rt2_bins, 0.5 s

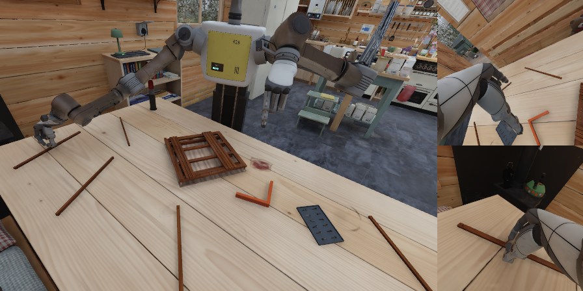R 685 -654 25, 28 0 -96, 0 -100 0, 0, tips 18 38 120, 20 61 120, 7 47 77, -10 43 69. L 624 254 362, 0 0 -100, -100 0 0, 73, tips 9 10 133, 17 -112 134, 6 -47 80, -11 -43 72. Base. Camera 1174 251 605, -80 -19 -57, -29 95 9

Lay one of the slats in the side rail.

0 128 128 124 128 128 128 232 128 125 129 127 132 130 128 128 129 128 128 129 128 128 128 128 128 128 75 128 128 128 128 128 128 128 128 128 128 128 128 128 128 128
